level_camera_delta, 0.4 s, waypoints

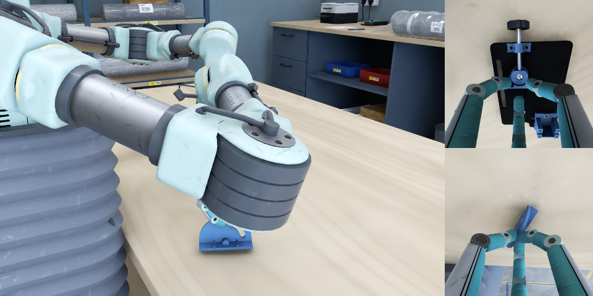R 2 378 680, 0 100 0, 2 0 -100, 0, tips 0 -11 145, 5 4 143, -5 4 143. L -19 352 986, -4 100 -1, -33 0 95, 28, tips 0 21 147, 20 -11 147, -20 -11 146. Base. Camera 438, 0 34 94, 100 1 0

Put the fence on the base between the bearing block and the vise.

R499441502500503500519t500521486i477486480m523486480 L489482497483557481472t500477488i471516482m528516483 B500500500
